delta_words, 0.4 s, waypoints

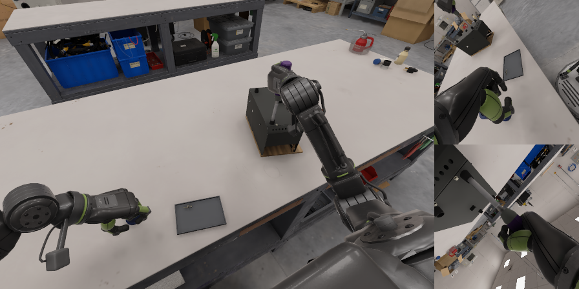R 234 311 590, 66 11 75, -74 27 61, 0, tips 35 64 103, 20 39 66, 5 37 67, -9 32 64, -23 35 64. L -213 513 209, 3 100 2, -85 4 -53, 6, tips 18 -32 107, 18 -62 108, 7 -44 74, -10 -40 66, -21 -39 60. Base. Head -26 46. Camera 607, 0 72 69, 100 0 0

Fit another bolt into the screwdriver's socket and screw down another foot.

R right 4 near 4 tipaway 1t499501500i501508491m499509491r499510487l501506482 L right 0 tipaway 0 open 1t500500500i500500500m500500500r500500500l500500499 B500500500 E501500
